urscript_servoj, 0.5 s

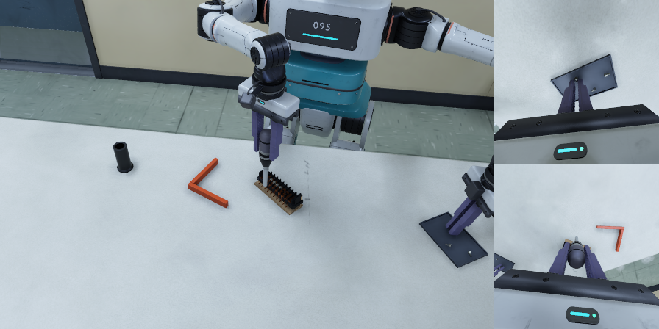R joints 106 2 -87 48 -80 104 -112, 558 -32 245, 0 0 -100, -36 -93 0, 35. L joints 88 78 -100 88 -77 69 121, 452 451 18, 11 -23 -97, 90 43 0, 8. Torso joints 277. Base. Camera 1307 172 961, -67 -23 -70, -32 95 0
servoj([1.8568, 0.0359, -1.5193, 0.8337, -1.3915, 1.8118, -1.9496]) # right
rq_move(184) # right
servoj([1.5286, 1.3652, -1.7521, 1.5323, -1.3407, 1.2097, 2.1146]) # left
rq_move(239) # left
set_torso([0.277])
set_base([0.000, 0.000, 0.0000])

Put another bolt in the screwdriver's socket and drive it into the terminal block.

servoj([1.8583, 0.0353, -1.5187, 0.8327, -1.3911, 1.8134, -1.9500]) # right
rq_move(204) # right
servoj([1.5282, 1.3629, -1.7522, 1.5311, -1.3412, 1.2088, 2.1163]) # left
rq_move(255) # left
